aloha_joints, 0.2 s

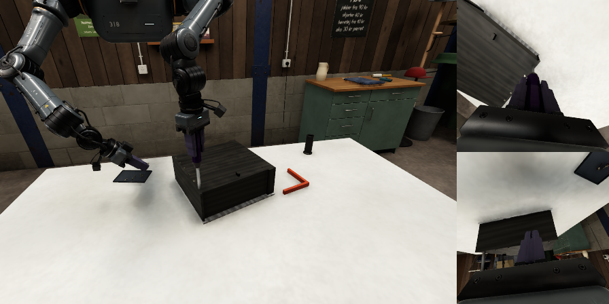R joints 40 28 -72 69 -52 7 11, 421 -36 147, -13 68 -72, -98 -19 -1, 2. L joints 88 10 -125 57 -59 17 4, 598 145 275, -1 0 -100, 66 -75 0, 27. Torso joints 639. Base. Camera 1208 74 581, -85 24 -46, 28 96 -2
[1.535, 0.170, -2.182, 0.994, -1.021, 0.292, 0.063, 0.29, 0.695, 0.481, -1.262, 1.204, -0.911, 0.120, 0.191, 0.02, 0.639, 0.000, 0.000, 0.000]

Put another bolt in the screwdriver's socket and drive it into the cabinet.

[1.537, 0.175, -2.180, 1.007, -1.019, 0.279, 0.068, 0.00, 0.695, 0.482, -1.262, 1.206, -0.911, 0.120, 0.191, 0.00, 0.639, 0.000, 0.000, 0.000]
